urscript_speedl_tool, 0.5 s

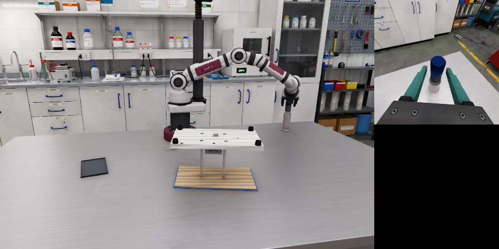R 552 300 1403, 26 58 77, 95 0 -32, 50. Camera 449, 0 28 96, 100 1 0

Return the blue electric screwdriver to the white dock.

speedl(in_tool([-0.003, 0.000, -0.048, 0.00, 0.00, 0.00]), a=5)
rq_move(96)
